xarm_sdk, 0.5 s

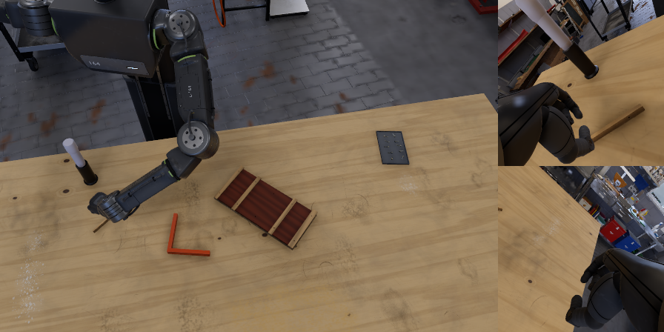R 373 -420 251, 0 0 -100, 97 26 0, 12, tips 14 22 90, 14 56 92, 5 36 62, -8 34 55, -18 33 50. L 443 1 49, -5 -7 -100, 44 89 -8, 5, tips 15 -26 90, 15 -52 91, 5 -36 62, -9 -34 55, -18 -33 50. Base. Camera 952 530 1200, -54 -8 -84, -16 99 1
right.set_servo_cartesian([373.2, -420.3, 251.1, -179.9, -0.3, 105.0])
right.set_gripper_position(124)
right.move_thumb(13.9, 22.1, 90.3)
right.move_index(14.3, 56.5, 91.6)
right.move_middle(5.4, 36.4, 62.3)
right.move_ring(-8.3, 33.6, 55.3)
right.move_little(-17.9, 32.9, 50.2)
left.set_servo_cartesian([442.6, 1.3, 48.6, -175.1, -0.5, 153.9])
left.set_gripper_position(55)
left.move_thumb(14.5, -26.5, 90.2)
left.move_index(15.0, -52.4, 91.4)
left.move_middle(5.2, -36.1, 62.1)
left.move_ring(-8.6, -33.7, 55.2)
left.move_little(-17.7, -32.5, 49.9)
base.move(0.0, 0.0, 0.0)

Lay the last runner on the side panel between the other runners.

right.set_servo_cartesian([373.1, -420.2, 251.2, -179.9, -0.3, 105.0])
right.move_thumb(13.8, 21.8, 90.1)
right.move_index(14.9, 57.3, 91.6)
right.move_middle(5.4, 36.4, 62.4)
right.move_ring(-8.3, 33.6, 55.4)
right.move_little(-17.8, 32.9, 50.3)
left.set_servo_cartesian([442.8, 0.6, 14.5, -175.1, -0.5, 153.9])
left.move_thumb(14.6, -26.5, 90.2)
left.move_index(14.9, -52.5, 91.4)
left.move_middle(5.1, -36.3, 61.9)
left.move_ring(-8.6, -33.7, 54.7)
left.move_little(-17.4, -32.5, 49.1)
base.move(0.0, -0.1, 0.0)
